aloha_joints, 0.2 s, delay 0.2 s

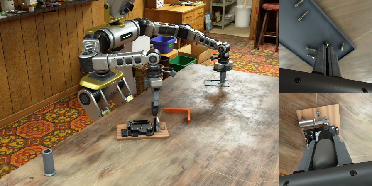R joints 88 58 -82 86 -91 95 -13, 491 -344 164, 3 1 -100, 65 -76 1, 32. L joints 74 52 -87 60 -93 75 156, 528 421 15, 3 -2 -100, 53 85 0, 2. Torso joints 349. Base. Camera 1278 -1694 853, -50 78 -38, 84 53 -2
[1.293, 0.903, -1.515, 1.039, -1.619, 1.311, 2.719, 0.02, 1.538, 1.011, -1.431, 1.499, -1.595, 1.651, -0.228, 0.29, 0.349, 0.000, 0.000, 0.000]

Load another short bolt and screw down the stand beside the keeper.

[1.319, 0.905, -1.564, 1.041, -1.593, 1.297, 2.721, 0.00, 1.411, 1.010, -1.260, 1.503, -1.657, 1.704, -0.229, 0.00, 0.353, 0.000, 0.000, 0.000]
